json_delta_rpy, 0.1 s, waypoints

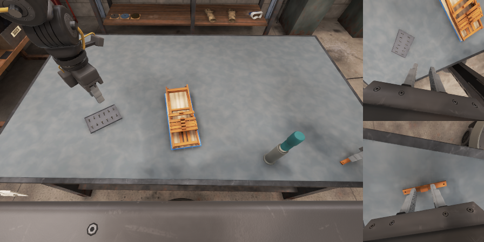R 353 -693 25, 0 0 -100, -36 93 0, 36. L 461 261 266, 0 0 -100, -67 -74 0, 30. Base. Head 0 58. Camera 119 0 664, 53 0 -85, 0 -100 0

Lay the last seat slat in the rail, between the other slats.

{"right": {"position": {"x": 0.0, "y": 1.3, "z": -4.6}, "rotation": {"roll": 0.0, "pitch": -0.1, "yaw": 0.0}, "grip": 0.11}, "left": {"position": {"x": -0.9, "y": 0.4, "z": -0.3}, "rotation": {"roll": 0.0, "pitch": 0.0, "yaw": 0.2}}, "head": {"pan": -0.3, "tilt": 0.1}}
